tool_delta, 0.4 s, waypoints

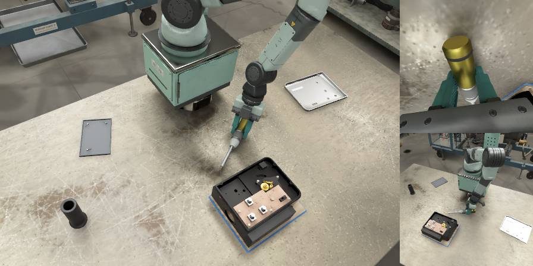R 202 811 627, -15 94 -31, 90 0 -43, 33. Camera 829, 6 80 60, 100 -8 0

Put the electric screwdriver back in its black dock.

R454505412504506504467
